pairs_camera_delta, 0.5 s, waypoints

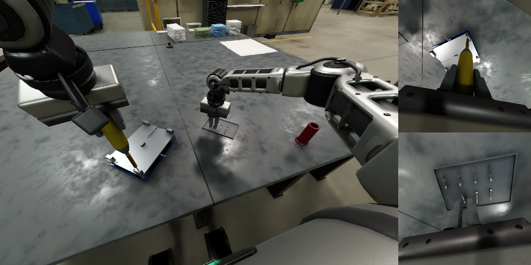R 64 -33 620, 0 69 72, 92 29 -27, 11. L -187 -12 289, -14 46 88, -88 34 -32, 34. Base. Head -18 47. Camera 456, 0 -68 -73

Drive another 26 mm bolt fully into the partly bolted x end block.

R: position x=+0 y=+7 z=+10 rotation rx=+0.0 ry=-1.2 rz=-1.2 | L: position x=+0 y=+4 z=+4 rotation rx=+0.1 ry=+0.4 rz=-0.4 grip=-34 | base forward=+0 left=+0 turn_left=+0.0 | head pan=+0.1 tilt=+0.0
